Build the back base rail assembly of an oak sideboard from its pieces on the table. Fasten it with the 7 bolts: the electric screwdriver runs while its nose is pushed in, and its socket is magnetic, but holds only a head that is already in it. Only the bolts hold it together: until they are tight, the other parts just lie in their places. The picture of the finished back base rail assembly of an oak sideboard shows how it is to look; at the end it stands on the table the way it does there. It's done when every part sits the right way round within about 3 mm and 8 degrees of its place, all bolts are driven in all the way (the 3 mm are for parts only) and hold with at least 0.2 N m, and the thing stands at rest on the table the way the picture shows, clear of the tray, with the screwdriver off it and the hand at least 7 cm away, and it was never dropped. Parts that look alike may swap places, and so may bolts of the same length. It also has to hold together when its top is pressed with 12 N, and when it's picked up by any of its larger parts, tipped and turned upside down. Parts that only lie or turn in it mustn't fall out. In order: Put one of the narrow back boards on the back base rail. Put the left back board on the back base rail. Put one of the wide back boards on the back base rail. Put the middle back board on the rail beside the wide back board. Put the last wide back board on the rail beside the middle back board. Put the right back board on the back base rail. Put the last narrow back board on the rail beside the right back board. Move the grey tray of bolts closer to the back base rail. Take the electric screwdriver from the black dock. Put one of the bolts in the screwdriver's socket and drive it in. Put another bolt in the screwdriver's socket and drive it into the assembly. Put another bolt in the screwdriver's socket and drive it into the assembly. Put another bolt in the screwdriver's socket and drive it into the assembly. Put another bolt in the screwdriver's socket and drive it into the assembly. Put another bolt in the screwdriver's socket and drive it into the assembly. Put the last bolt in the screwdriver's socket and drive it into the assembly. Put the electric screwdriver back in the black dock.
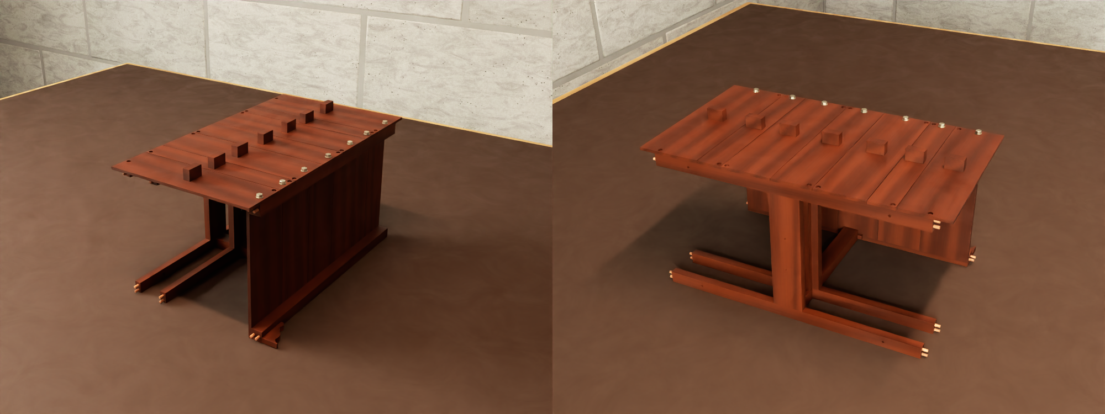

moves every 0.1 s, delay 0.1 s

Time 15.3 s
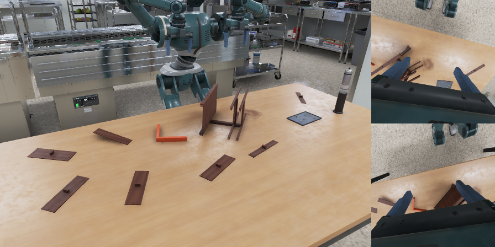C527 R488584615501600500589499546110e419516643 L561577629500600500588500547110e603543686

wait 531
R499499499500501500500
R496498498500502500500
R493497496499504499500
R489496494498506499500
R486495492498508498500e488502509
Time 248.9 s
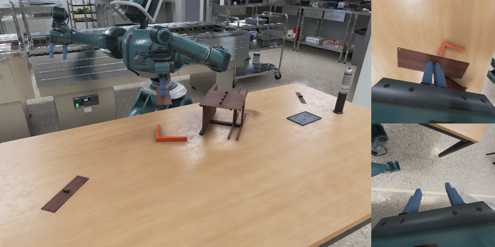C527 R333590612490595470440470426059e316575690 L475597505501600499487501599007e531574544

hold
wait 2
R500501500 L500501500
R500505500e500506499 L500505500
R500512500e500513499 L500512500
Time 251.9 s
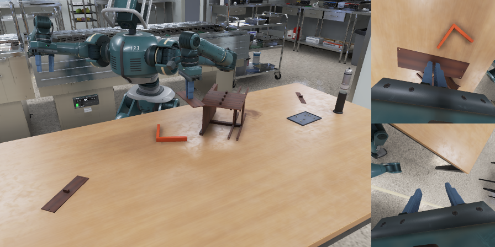C527 R333596571500595469467470410059e293581639 L502603514501600500456500590007e543580569

B527482582
B528481584
B528481584
B529481585
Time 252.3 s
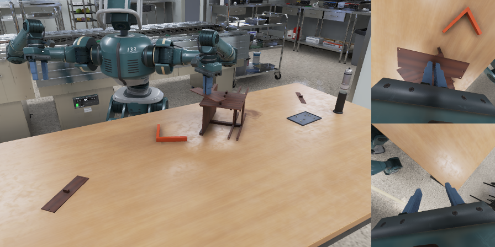C527 R342596541507595470489470405059e287581598 L520603527501600500436500577007e546580589

B528482582
B527482580
B525483576
B523484573
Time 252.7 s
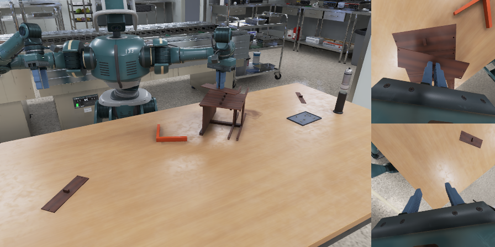C527 R358596514514595472513470405059e291581556 L534603544501600501419500559007e544580611

B522485568
B520486561
B518487554
B515489547
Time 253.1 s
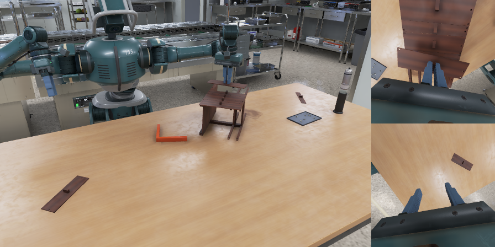C527 R376596496520595476531470410059e302581523 L543603560500600501409500542007e539580627

B513491539
B510493531
B507495522
B504497513
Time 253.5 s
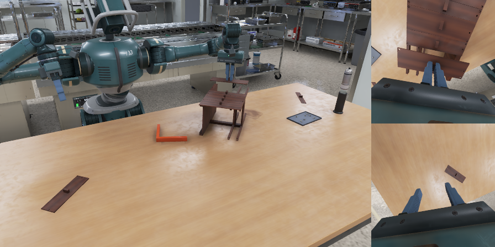C527 R389596486522595478542470414059e311581504 L546603570500600501405500531007e535580637

hold
hold
hold
hold
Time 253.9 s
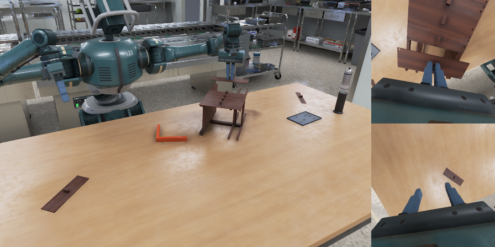C527 R391596485523595479544470415059e314581501 L547603572500600501404500528007e534580638

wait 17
L500496500
L500490500e499491499
L499491498
L499500496
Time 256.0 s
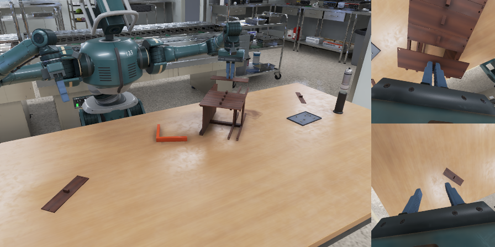C527 R391596485523595479544470415059e313581501 L547602572500600501404500528007e534579638

L498515495500501500500
L499528495
L499532496499501500500
L499526498
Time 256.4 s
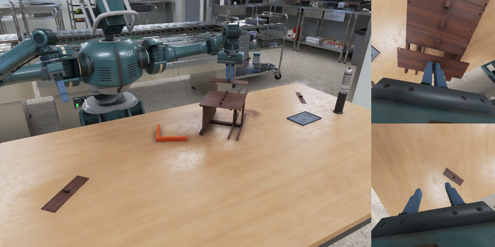C527 R391596485523595479544470415059e314581501 L546607570501600501404500529007e534579638

L499516500
L500507500
hold
hold
